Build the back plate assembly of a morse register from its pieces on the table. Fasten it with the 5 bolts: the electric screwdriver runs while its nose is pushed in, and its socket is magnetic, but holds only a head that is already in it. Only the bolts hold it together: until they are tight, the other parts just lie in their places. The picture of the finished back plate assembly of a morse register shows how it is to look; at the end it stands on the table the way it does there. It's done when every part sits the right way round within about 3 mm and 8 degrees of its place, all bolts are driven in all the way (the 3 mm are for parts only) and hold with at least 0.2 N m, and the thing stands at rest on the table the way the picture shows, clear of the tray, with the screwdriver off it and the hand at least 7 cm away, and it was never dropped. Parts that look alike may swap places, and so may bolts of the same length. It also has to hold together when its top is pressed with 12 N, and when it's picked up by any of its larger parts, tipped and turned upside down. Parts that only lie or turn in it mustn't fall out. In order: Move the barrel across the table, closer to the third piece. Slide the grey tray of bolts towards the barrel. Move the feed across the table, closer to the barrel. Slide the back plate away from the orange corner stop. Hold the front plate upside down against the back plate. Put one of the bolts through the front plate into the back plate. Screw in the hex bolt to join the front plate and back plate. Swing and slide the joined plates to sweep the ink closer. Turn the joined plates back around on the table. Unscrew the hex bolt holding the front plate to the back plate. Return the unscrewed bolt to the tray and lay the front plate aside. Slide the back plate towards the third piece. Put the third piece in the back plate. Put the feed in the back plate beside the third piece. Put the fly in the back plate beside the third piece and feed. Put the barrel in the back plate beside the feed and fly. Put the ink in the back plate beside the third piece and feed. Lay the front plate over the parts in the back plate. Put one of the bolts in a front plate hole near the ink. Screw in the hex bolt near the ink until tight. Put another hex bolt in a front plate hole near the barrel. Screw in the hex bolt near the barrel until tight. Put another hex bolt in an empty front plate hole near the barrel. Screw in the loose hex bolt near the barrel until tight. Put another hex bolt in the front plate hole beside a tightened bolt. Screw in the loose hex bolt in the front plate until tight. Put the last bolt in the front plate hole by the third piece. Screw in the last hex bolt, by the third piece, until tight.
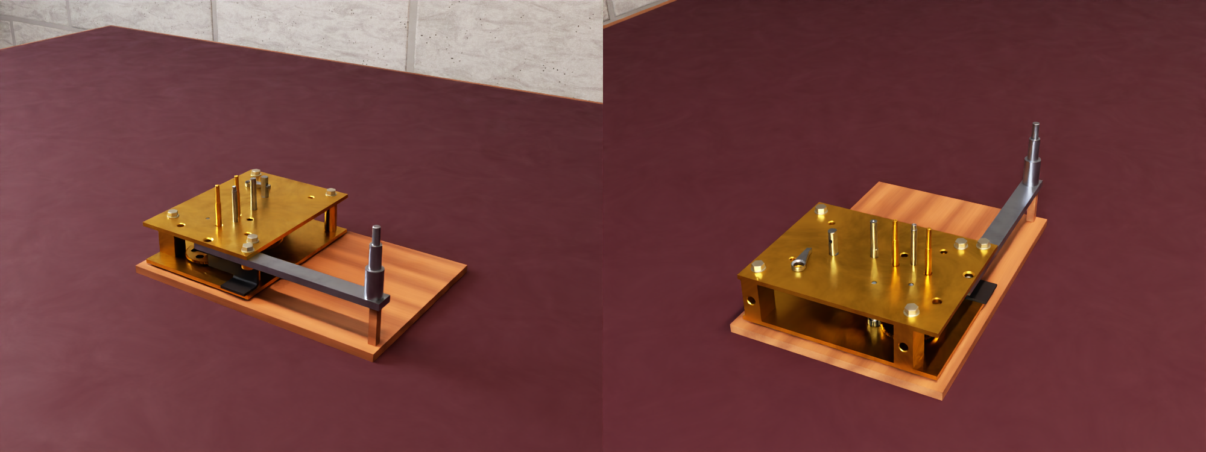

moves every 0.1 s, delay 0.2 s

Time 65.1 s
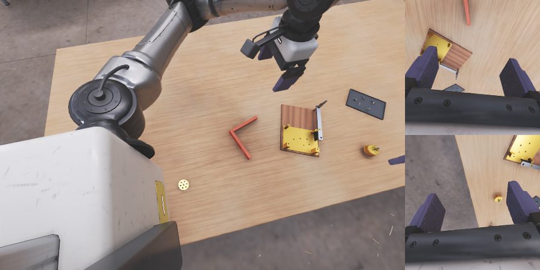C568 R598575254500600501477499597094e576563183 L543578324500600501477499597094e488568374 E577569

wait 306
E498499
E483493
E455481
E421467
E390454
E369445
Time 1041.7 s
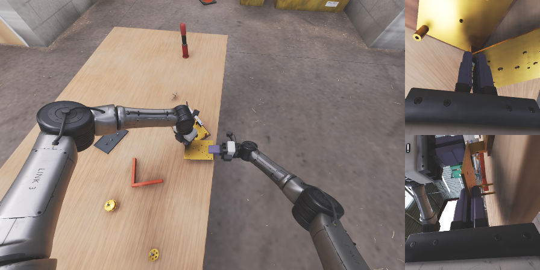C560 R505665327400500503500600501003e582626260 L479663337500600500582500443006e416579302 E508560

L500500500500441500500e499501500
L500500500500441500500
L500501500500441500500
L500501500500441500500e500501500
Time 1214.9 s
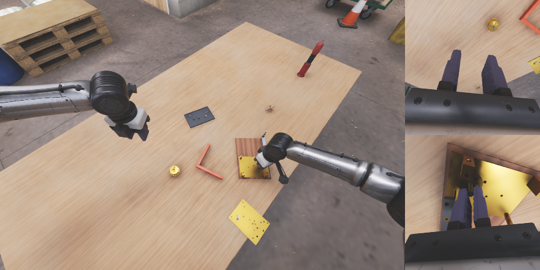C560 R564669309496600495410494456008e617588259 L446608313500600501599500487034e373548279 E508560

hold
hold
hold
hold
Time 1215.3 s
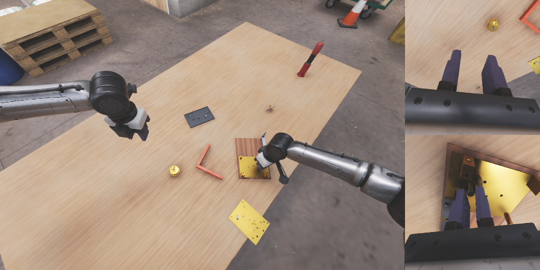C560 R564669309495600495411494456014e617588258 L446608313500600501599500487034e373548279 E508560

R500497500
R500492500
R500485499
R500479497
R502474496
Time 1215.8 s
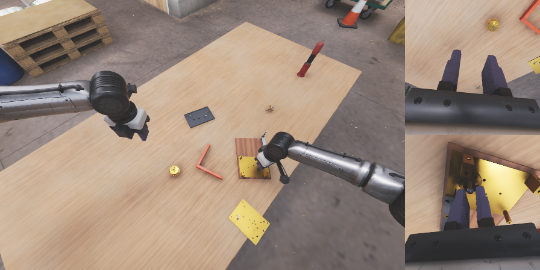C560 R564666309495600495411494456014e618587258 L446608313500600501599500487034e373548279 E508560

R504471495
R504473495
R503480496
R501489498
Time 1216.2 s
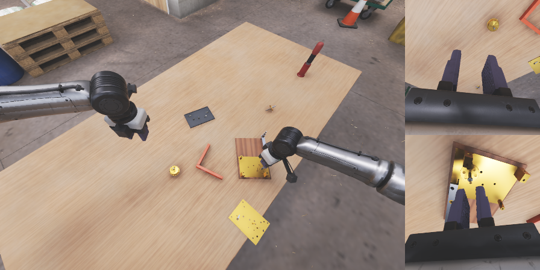C560 R565655307495600496411494456014e621582256 L446608313500600501599500487034e373548279 E508560

R500496499
hold
hold
hold
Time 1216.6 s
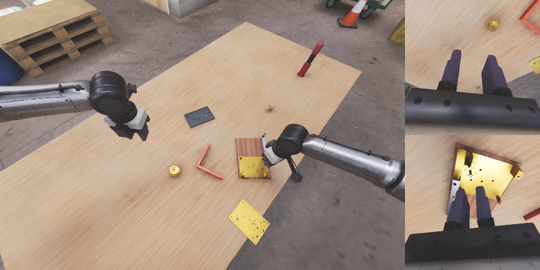C560 R565651306495600495411494456014e623579254 L446608313500600501599500487034e373548279 E508560

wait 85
B504505500
B512516500
B520529500
B525535500
B524533501
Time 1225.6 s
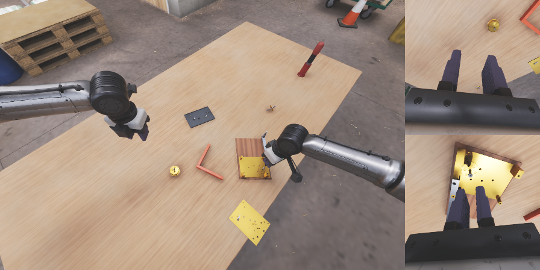C560 R566651306496600495411494456014e623579255 L446609313501600500599499487034e373548280 E508560

B517524501
B507510500
hold
hold
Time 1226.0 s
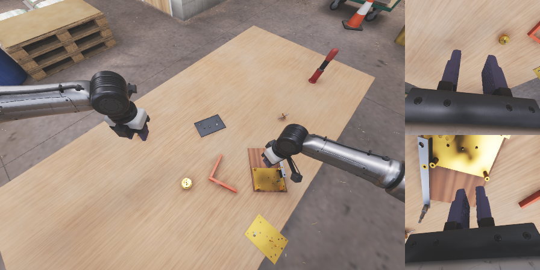C559 R565651307495600496411494456014e624580254 L446608314500600501599500487034e374548278 E508560

hold
hold
hold
hold
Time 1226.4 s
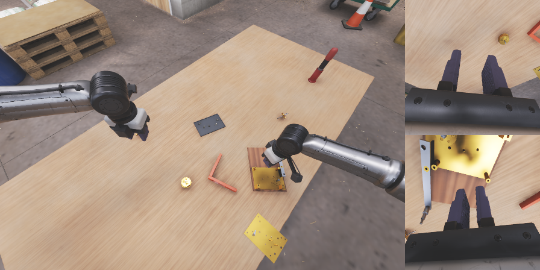C560 R566651306495600495411494456014e623579255 L446608313500600501599500487034e373548279 E508560

hold
hold
hold
hold
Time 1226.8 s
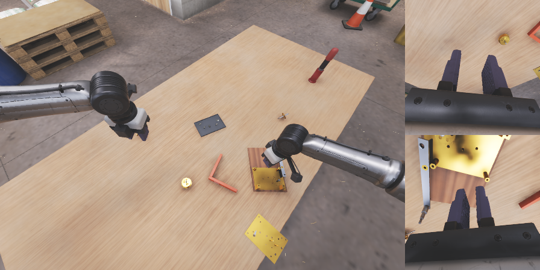C560 R565651306495600495411494456014e623579254 L446608313500600501599500487034e373548279 E508560

hold
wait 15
R500497499 L499502502500498500536
R501489498 L496508506500495500500
R502479496 L491517512500490500500
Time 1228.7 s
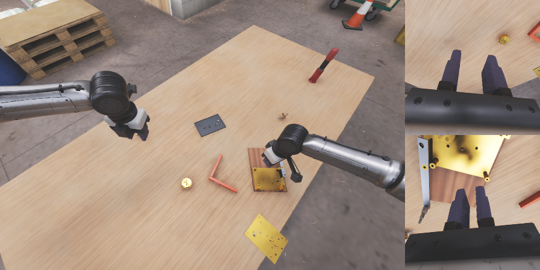C560 R565651306495600495411494456014e623579254 L446608313500600501599500487034e373548279 E508560

R503469493501500499500 L486525519500484500500
R504462491 L482532523500480500500
R505456489501500499500 L480535527500477500500
R506453488501500499500e511476487 L479537528500476500500e503514505
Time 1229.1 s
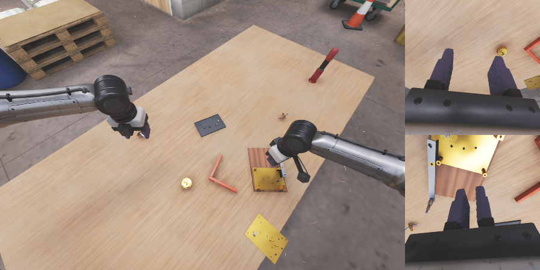C560 R566640304496600496410495456014e626576252 L441617319500600500600500505058e373551279 E508560

R506453489501500499500 L479537529501476500500
R506455490501500499500 L479537529501476500500
R504459489501500499500 L480537529500476500500
R503466490501500499500 L480537530500476500500
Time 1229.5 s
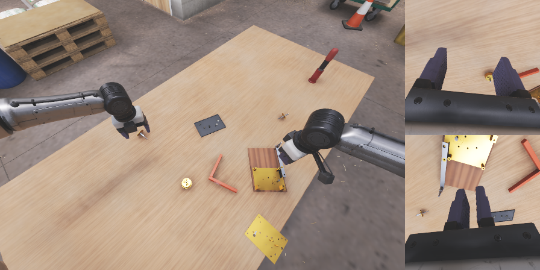C560 R569621299497600498410497456014e630567247 L432633331500600500592500540070e374558281 E508560

R502475493 L479537531500476500500
R502484496 L479536530501477500500e515518511
L480533528501481501500
R500499500 L483527524501487501500
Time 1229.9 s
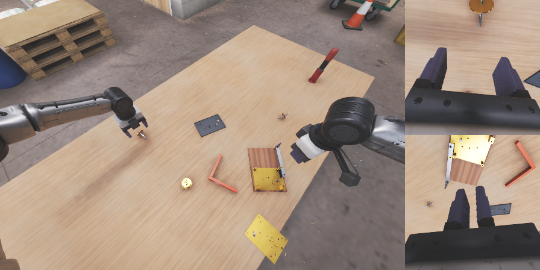C560 R570608295498600500410499456014e633561243 L423649344500600499572500569070e378567285 E508560

L488520518501493500500
L492510512
hold
hold
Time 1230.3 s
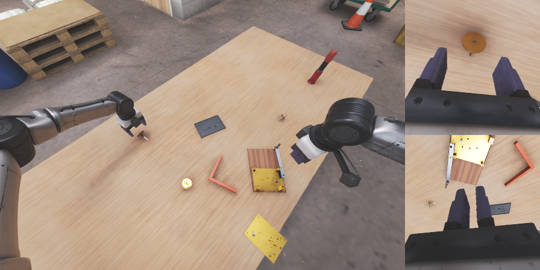C560 R570609295498600500410498456014e633561242 L417661353500600500559500580070e384576289 E508560

hold
L500500500
hold
hold
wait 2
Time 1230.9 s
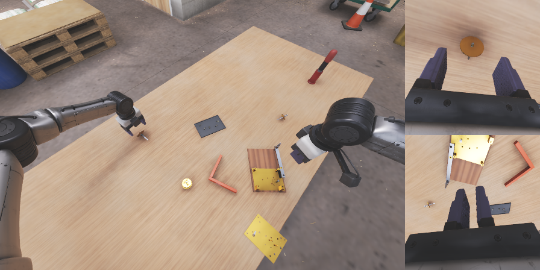C560 R570609295498600500410498456014e633561242 L416662354500600501560500580070e385577289 E508560

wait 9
L500501500500500500492
L502509499
L503517498
L503520498
L502519498
L501517499500500500495
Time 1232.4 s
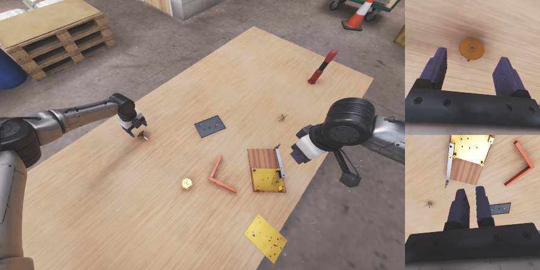C560 R570609295498600500410498456014e633561242 L417665353500600500560500580070e386579289 E508560

L500515499
L500513499
L500512499
L500508500
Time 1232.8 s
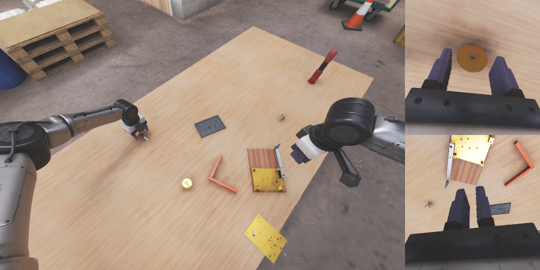C560 R570609295498600500410498456014e633561242 L418673352500600500560500580057e388584290 E508560

hold
hold
L500500500500500500492
hold
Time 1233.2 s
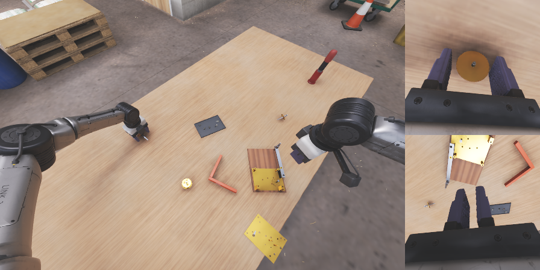C560 R570609295498600500410498456014e633561242 L418676352500600500560500580057e389586290 E508560

hold
hold
L500500500500500500492
hold
L500500500500500500492
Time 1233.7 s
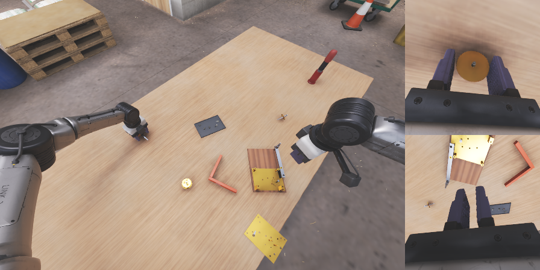C560 R570609295498600500410498456014e633561242 L418676352500600500560500580049e389586290 E508560

hold
hold
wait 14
R497500501501498501516 L501495499
R492500502504495503500 L502487499499499499500
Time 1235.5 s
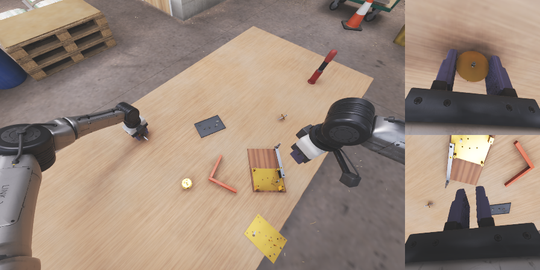C560 R570609295498600500410498456014e633561242 L418676352500600500560500580044e389586290 E508560

R484500504507491506500 L504475498498499497500e493484499
R476501506511487509500 L506464496497498496500
R470501507513484511500 L512458493496497495500
R467501506515482512500 L519460488495496493500
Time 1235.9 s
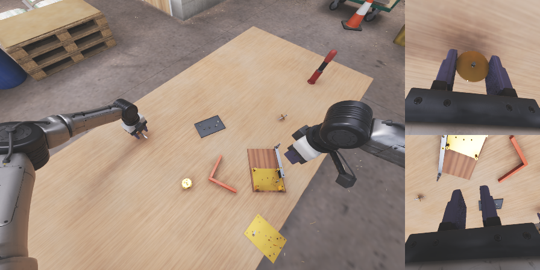C560 R565609296492599507415496447029e633562242 L419670351502600499559500581044e387584290 E508560

R466499506515480513500 L528465483494495491500
R466498506515480515500 L537473480494494490500e494488498
R466499506513480516500e499513501 L543479477494493488500
R466499506512481517500 L545481474493493488500
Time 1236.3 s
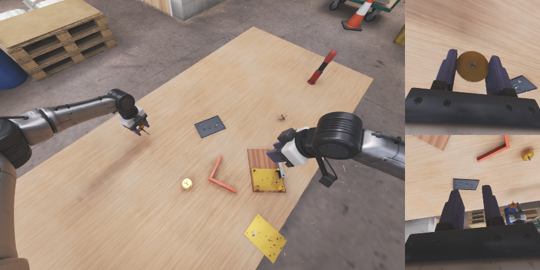C560 R551610299470593522434496425030e633566243 L429653346514599492553499585044e382576287 E508560

R465498505510481518500 L545481474493493487500
R465501503508480519500 L545485474493493487500
R466498502508481519500 L545482474493493487500
R468498503508483518500 L546481475494493487500
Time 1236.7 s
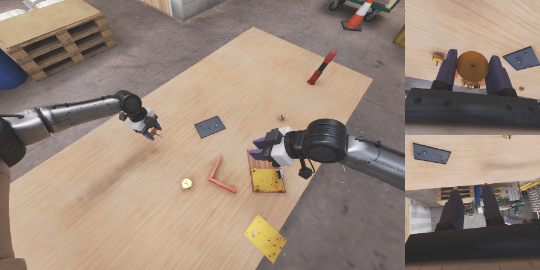C560 R537610301442578523459496409030e631573244 L448646335532594486544498590044e381573287 E508560

R474498503506485515500 L547480475494493487500
R481499501504489511500 L548481474495493486500e504502503
R488499501503494506500e495509505 L548482474496493486500
R495500500501497503500 L548483474496493486500
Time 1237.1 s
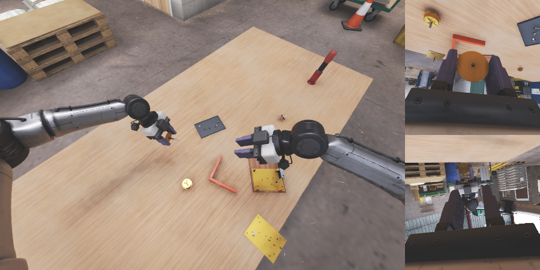C560 R524609302421559513483498401030e628582248 L467637324550585482534499594044e381574287 E508560

L547483475496493486500
L547483475496493486500
L545481476497493487500e512502508
L542481477497494487500
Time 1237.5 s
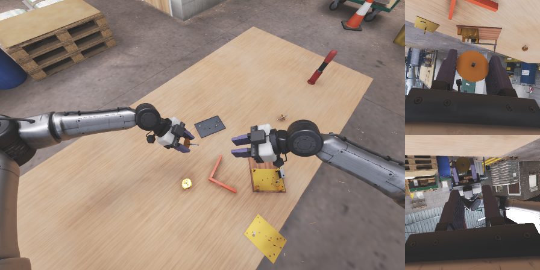C560 R522608302418556510487499401030e626584249 L488630314567572484524499597044e384575289 E508560

L535484481497495489500
L526488486498496492500e512497507
L515493492499498495500
L506497497
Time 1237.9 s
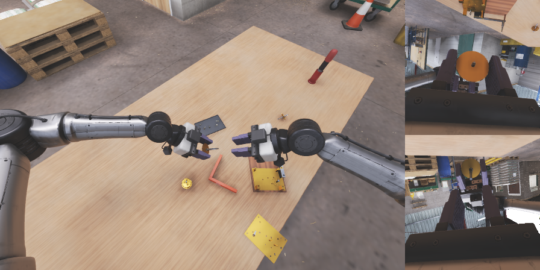C560 R522607302418556511487499401030e626584249 L504621305580559488515500599044e389575292 E508560

hold
hold
hold
hold
hold
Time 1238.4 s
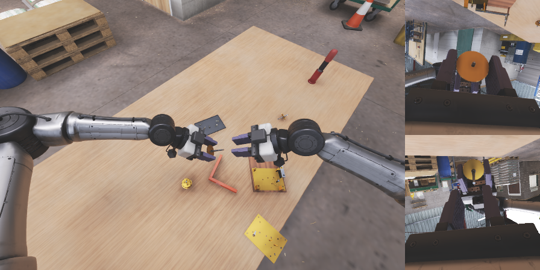C560 R522607302418556511487499401030e626584249 L507620303582557488514500599044e391575293 E508560

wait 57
R499500500500500500483
R493502500
R486504501501500501500e493500508
R483506501
R483506501500501501500
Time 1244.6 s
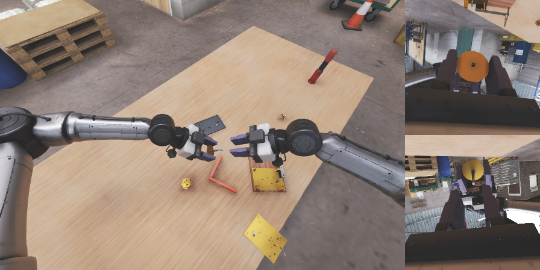C560 R520608302418556511487499401029e626584250 L507620303582557488514500599044e391575293 E508560

R485507500
R487506500
R489506501
R491505502
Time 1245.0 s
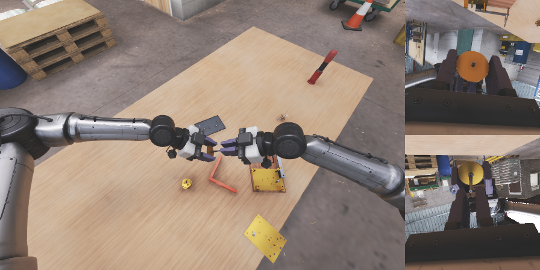C560 R514612302417555511486500401013e622586254 L507621303582557488514500599044e391575293 E508560

R494504502
hold
hold
R501500500500500500487
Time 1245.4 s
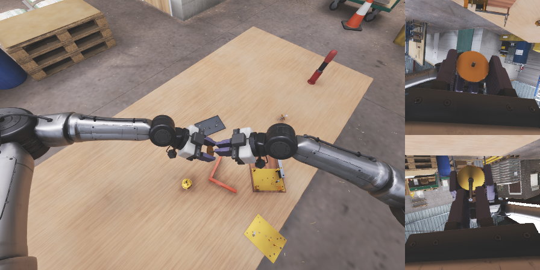C560 R510614303417555511486500401013e619588257 L507621303582557488514500599044e391575293 E508560

hold
hold
hold
hold
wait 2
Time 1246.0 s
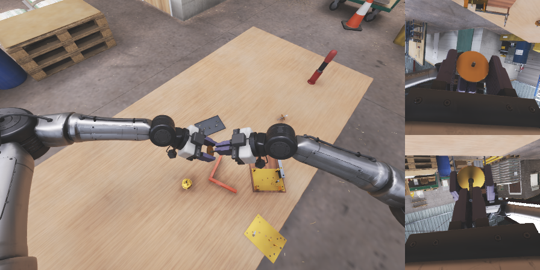C560 R510614303417555511486500401004e619588257 L507621303582557488514500599044e391575293 E508560

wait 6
L500500500500500500514
L500500500500500500512
hold
hold
hold
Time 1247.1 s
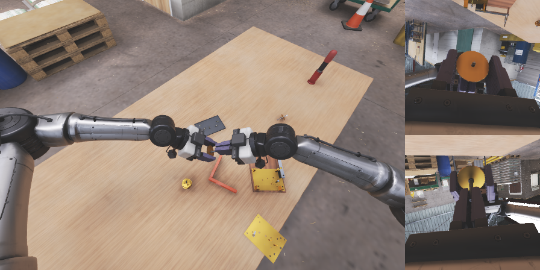C560 R510614303417555511486500401003e619588257 L507621303582557488514500599046e391575293 E508560

hold
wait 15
R500499500
R506496499 L494497501
R513492498 L487495503
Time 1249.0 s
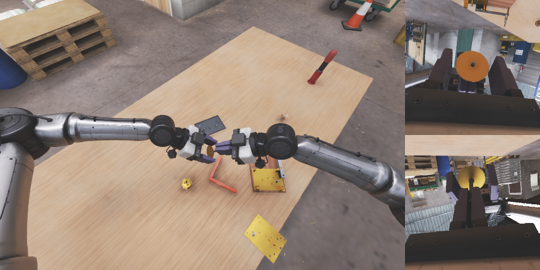C560 R510614303417555511486500401003e619588257 L507621303582557488514500599056e391575293 E508560

R517489497 L479493503500500501500
R519489497500500499500 L474491503500500502500
R520491498499500494500e511485492 L469490504501500506500
R520493498498500490500 L467490506502500511500
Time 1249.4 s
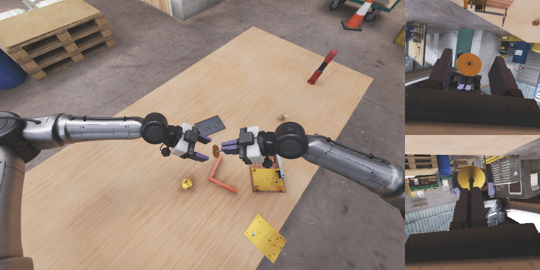C560 R516610302417555511486500401003e622586254 L500619304581557488514500599056e387575291 E508560

R521496498498499483500 L462491507503500518500e485469491
R522499497497499476500 L457492507503500524500
R524500498496500472500 L452492508504500527500
R525500498495501471500 L451492508504500528500e493469491
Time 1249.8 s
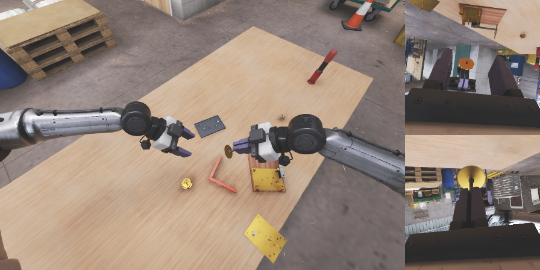C560 R525608301429570509487500401003e626579252 L485615307568573491514500599056e378568285 E508560

R526498498495500471500 L451491508504500528500
R527498498496500471500e489471513 L451490507504500528500
R525497498496500473500 L454489506504500527500e498477493
R523498498496500476500e488477511 L459490506503500524500
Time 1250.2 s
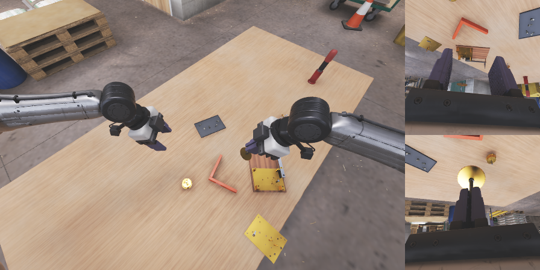C560 R536607300464593504486499401003e623566256 L464611310534594496514499599056e375554281 E508560

R518500497496500481500 L468493504502500519500
R513497498498500486500 L478492504502500513500
R507500499499500492500 L488498503501500508500
hold
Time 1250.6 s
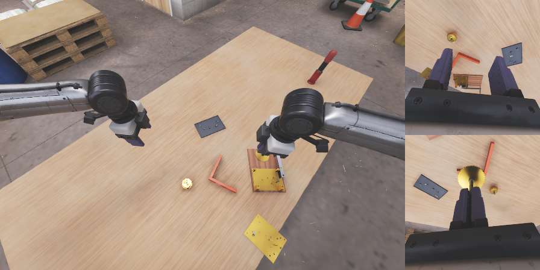C560 R545607299495600500486499401003e619557260 L448607312505600500514500599056e373546279 E508560

hold
L500500500
hold
hold
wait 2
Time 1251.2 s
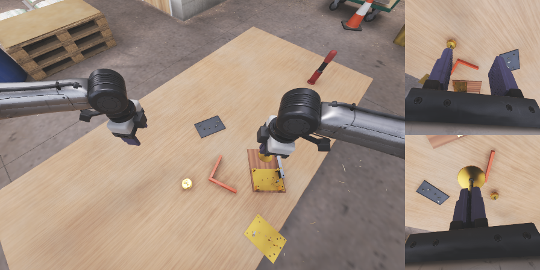C560 R546607299499600499486499401003e618556261 L446607312500600500514500599056e374545278 E508560

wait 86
R504506500500499500500
R509514499500497500500
R515524498500496500500
R521532498500494500500
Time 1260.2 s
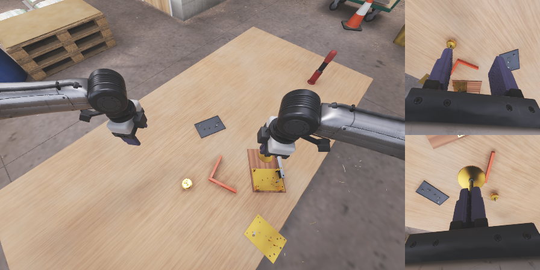C560 R547608299499600499487499401003e618557261 L446607312500600500514500599056e374545278 E508560

R525539498500493500500
R528543498500493499500
R528543498501493499500e513517484
R527543498501492500500
